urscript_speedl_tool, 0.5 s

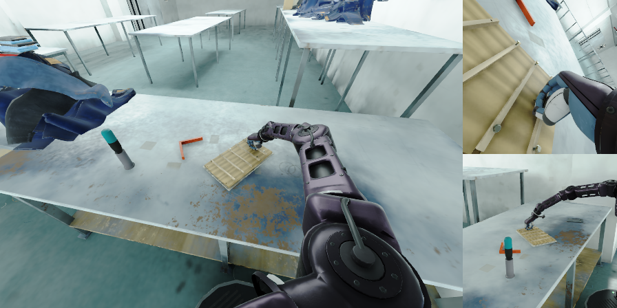R 113 571 621, 6 100 6, -66 -1 76, 0, tips 15 34 89, 16 42 90, 6 37 60, -8 34 53, -18 33 49. Base. Head -34 44. Camera 585, 0 70 71, 100 0 0

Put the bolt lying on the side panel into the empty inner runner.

speedl(in_tool([-0.003, 0.000, -0.009, 0.00, 0.00, 0.00]), a=5)
rq_move(253)
set_thumb([0.000, 0.000, 0.000])
set_index([0.000, 0.000, 0.000])
set_middle([0.000, 0.000, -0.004])
set_ring([0.000, 0.002, -0.001])
set_little([-0.001, 0.000, -0.002])
set_base([0.000, 0.000, 0.000])
set_head([0.00, 0.00])
